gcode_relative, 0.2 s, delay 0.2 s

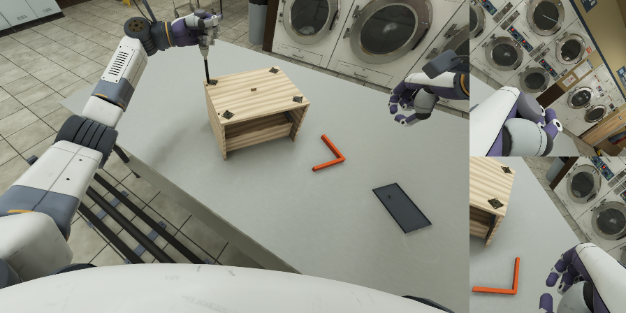R 479 -330 293, 1 0 -100, 100 0 1, 2, tips 18 34 106, 18 60 108, 7 43 74, -10 40 66, -22 39 59. L 692 87 381, -37 -93 -1, -93 37 -5, 0, tips 34 -65 101, 20 -40 66, 6 -39 66, -9 -34 61, -22 -33 58. Base. Camera 123 6 596, 58 5 -81, 9 -100 0

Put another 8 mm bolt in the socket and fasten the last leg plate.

T1 G91 G1 X-0.3 Y0.0 Z0.2
T2 G91 G1 X-0.3 Y0.7 Z-3.4
